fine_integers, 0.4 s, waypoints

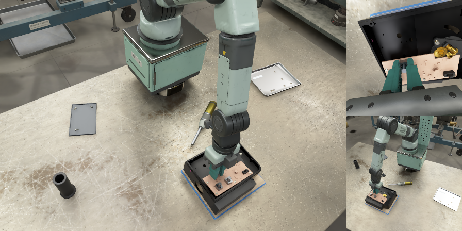R 490 -132 88, 17 -8 -98, 4 100 -8, 15. Camera 662 -489 829, -46 40 -80, 57 82 8
49028,-13248,8808,474,29636,-1176,1515

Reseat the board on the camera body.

49064,-13280,8662,433,29912,-895,7
